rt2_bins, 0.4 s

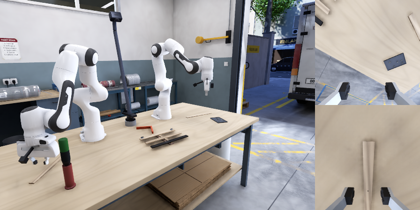R 325 -742 832, 0 0 -100, -70 -72 0, 46. L 503 420 1053, -1 1 -100, -58 81 1, 62. Camera 1359 -818 1316, -74 63 -23, 65 76 -3

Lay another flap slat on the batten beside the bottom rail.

0 127 128 128 128 128 128 110 126 180 145 125 126 112 59
